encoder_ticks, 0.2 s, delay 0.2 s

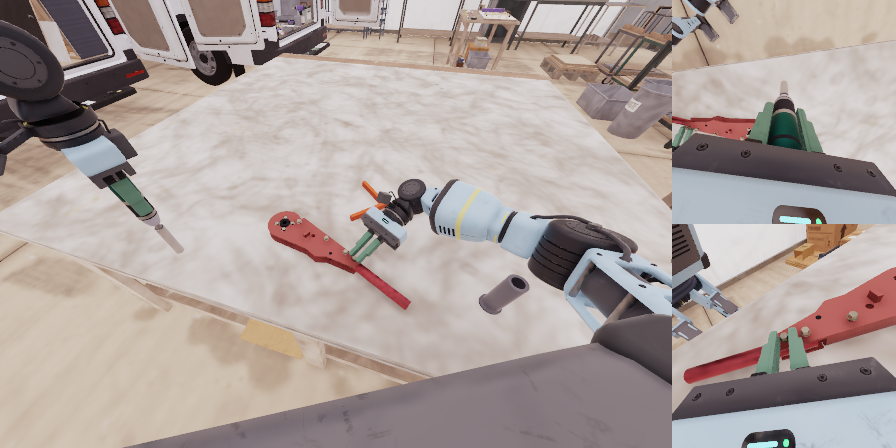R joints 91 35 -80 68 139 -82 77, 493 -119 47, -46 80 -40, 87 50 0, 13. L joints 136 47 -96 93 102 -96 -2, 541 279 247, 0 0 -100, 74 68 0, 30. Torso joints 380. Base. Head -10 49. Camera 201 -14 519, 64 -11 -76, -17 -98 0
3078,2451,1137,2821,3628,1119,2928,13,3591,2586,956,3106,3203,959,2028,30,380,0,0,2048,1933,2607

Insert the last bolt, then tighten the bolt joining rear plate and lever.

3078,2451,1137,2821,3628,1119,2928,28,3592,2586,956,3106,3204,959,2029,0,380,0,0,2048,1934,2607
